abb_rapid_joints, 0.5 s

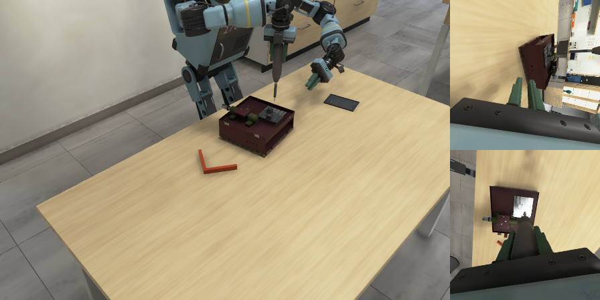R joints 127 40 -91 96 104 -98 118, 500 -203 1118, 1 0 -100, 87 49 1, 36. L joints 80 43 -83 91 -53 42 -6, 487 72 885, -1 -87 -50, -35 -46 82, 13. Torso joints 459. Base. Camera 1332 -1324 1768, -55 55 -62, 71 71 0
T_ROB_R: MoveAbsJ [127.0,39.6,-91.3,95.7,103.8,-98.0,117.9], vmax, fine, tool0;
T_ROB_R: g_MoveTo 36.0;
T_ROB_L: MoveAbsJ [79.9,43.5,-82.9,91.4,-52.6,42.0,-6.0], vmax, fine, tool0;
T_ROB_L: g_MoveTo 13.0;
Set_torso [458.7];
Set_base [0.0,0.0,0.0];

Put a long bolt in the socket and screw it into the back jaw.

T_ROB_R: MoveAbsJ [125.5,44.3,-91.5,96.0,101.8,-98.2,113.3], vmax, fine, tool0;
T_ROB_R: g_MoveTo 0.0;
T_ROB_L: MoveAbsJ [98.3,42.4,-104.2,91.7,-62.7,39.5,53.5], vmax, fine, tool0;
Set_base [-0.1,0.1,0.0];
